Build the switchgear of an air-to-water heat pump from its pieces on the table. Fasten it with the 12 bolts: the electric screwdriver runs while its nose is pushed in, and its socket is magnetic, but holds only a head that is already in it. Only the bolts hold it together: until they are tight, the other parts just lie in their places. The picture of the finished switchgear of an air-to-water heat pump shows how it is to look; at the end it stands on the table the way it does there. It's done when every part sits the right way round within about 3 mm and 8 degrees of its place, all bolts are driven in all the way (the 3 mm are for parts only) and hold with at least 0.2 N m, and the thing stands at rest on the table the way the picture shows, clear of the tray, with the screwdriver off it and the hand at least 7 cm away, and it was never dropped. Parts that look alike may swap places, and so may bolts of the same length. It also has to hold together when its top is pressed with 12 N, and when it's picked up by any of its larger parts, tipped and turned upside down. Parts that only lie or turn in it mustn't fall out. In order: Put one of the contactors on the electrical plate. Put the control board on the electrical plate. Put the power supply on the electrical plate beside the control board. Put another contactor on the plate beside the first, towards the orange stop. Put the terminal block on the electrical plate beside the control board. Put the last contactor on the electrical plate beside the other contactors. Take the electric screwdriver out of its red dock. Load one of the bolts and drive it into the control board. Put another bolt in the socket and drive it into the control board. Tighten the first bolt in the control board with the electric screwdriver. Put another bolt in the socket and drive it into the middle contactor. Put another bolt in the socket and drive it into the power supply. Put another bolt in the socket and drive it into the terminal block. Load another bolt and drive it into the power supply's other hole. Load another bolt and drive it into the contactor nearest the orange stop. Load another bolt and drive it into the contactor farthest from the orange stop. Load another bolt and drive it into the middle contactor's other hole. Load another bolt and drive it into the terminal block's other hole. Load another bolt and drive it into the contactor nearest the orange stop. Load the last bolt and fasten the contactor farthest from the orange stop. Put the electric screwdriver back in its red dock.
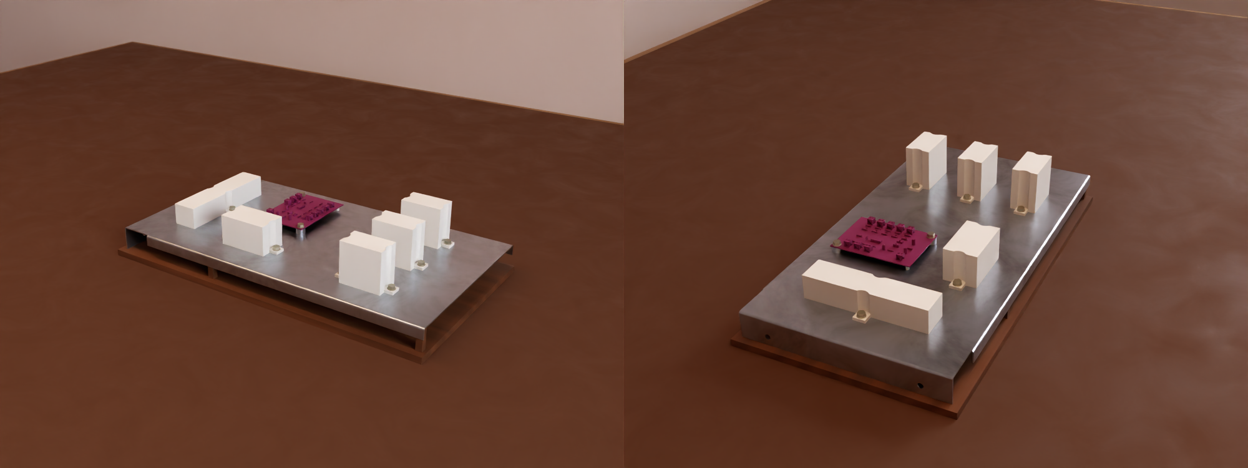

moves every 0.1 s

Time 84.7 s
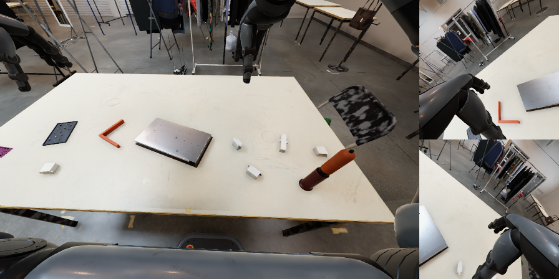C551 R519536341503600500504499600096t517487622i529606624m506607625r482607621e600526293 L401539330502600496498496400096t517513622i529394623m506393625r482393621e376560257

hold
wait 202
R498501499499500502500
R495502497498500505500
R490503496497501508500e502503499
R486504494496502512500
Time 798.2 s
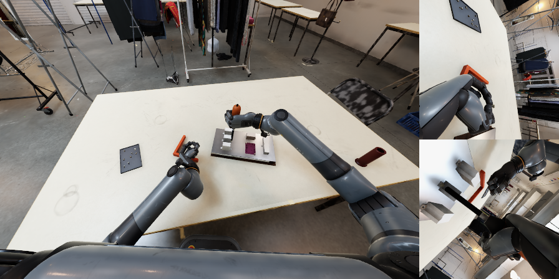C551 R524610376452506588412506452000t538557606i524537570m506536569r488532565e605594269 L487626349542487590569440459000t518461607i524450609m506456565r487458558e422620234

R500492500i500509486m501510488r500511487
R500484500i500509486m501510488r500511487
R499474499i500509486m501510489r500511488e508486505
R493469497499498500500i500509486m501510489r500511488
R479474491499492500500i500509486m501510488r500511488e499490512
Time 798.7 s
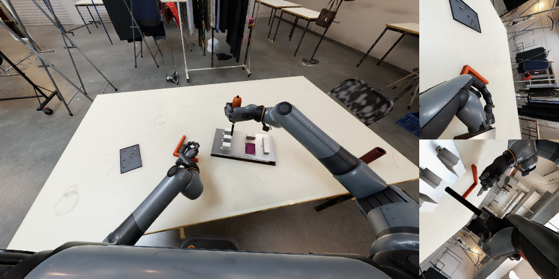C551 R522599376450506587414505450000t538557606i524537570m506536569r488532565e608590271 L487626349542487590569440459000t518461607i524450609m506456565r487458558e422620234

R466483485500486500500i500509486m501510488r500511487
R458486481500483500500i500509486m501510488r500511487e486499519
R456487478499482500500i500509486m501510489r500511488
R455487478500481499500i500509486m501510489r500511488
R455488478500481500500i500509486m501510489r500511488e477498524
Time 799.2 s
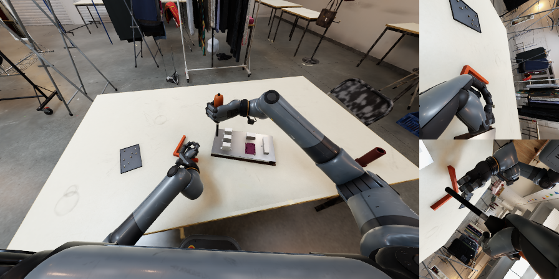C551 R499592365425505566434506425000t538557606i524537570m506536569r488532565e600590280 L487626349542487590569440459000t518461607i524450609m506456565r487458558e422620234

R454490480499481500500i500509486m501510488r500511488
R455492482499481499500i500509486m501510488r500511488
R456492482500482499500i500509486m501510489r500511488e469494525
R460493483500484500500i500509486m501510489r500511488 Li500501499
R469498487499487500500i500509486m501510489r500511488
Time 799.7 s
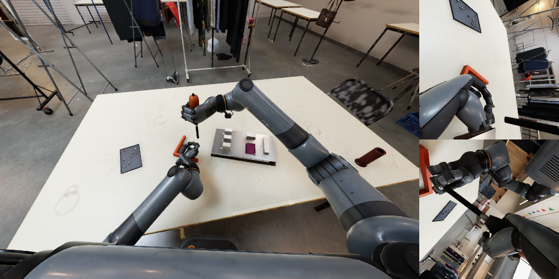C551 R475588355408505539462506408000t538557606i524537570m506536569r488532565e584588293 L487626349542487590569440459000t518460607i524450608m506456565r487458558e422620234

R479503491499491499500i500509486m501510489r500511488
R490507496500495499500i500509486m501510489r500511488
R498508499i500509486m501510489r500511488
R501505500i500509486m501510488r500511488
Ri500509486m501510488r500511488
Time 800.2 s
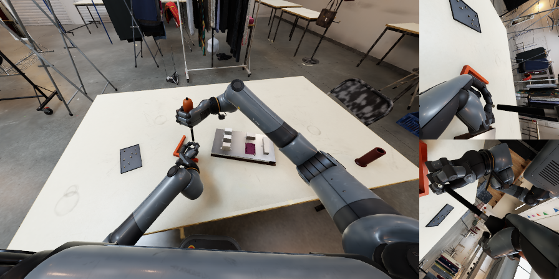C551 R471591354406505533468505406000t538557606i524537570m506536569r488532565e578589295 L487626349542487590569440459000t518460607i524450608m506456565r487458558e422620234

Ri500509486m501510489r500511488 L500499499
Ri500509486m501510489r500511488
Ri500509486m501510489r500511488
Ri500509486m501510489r500511488
Ri500509486m501510489r500511488
R500499499i500509486m501510489r500511488
Ri500509486m501510488r500511488
Ri500509486m501510488r500511488
R500499500500500499500i500509486m501510489r500511488
Ri500509486m501510489r500511488
